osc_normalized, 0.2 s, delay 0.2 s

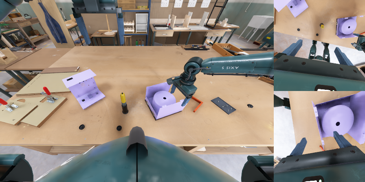R 453 -239 216, 0 0 -100, 94 35 0, 91. L 460 112 522, 0 0 -100, 0 -100 0, 110. Base. Head 0 46. Camera 110 0 627, 69 0 -72, 0 -100 0

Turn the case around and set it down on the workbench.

[0.000, 0.000, 0.000, 0.000, 0.000, 0.000, 0.39, 0.000, 0.000, 0.000, 0.000, 0.000, 0.000, -1.00, 0.000, 0.000, 0.000, 0.000, 0.000]
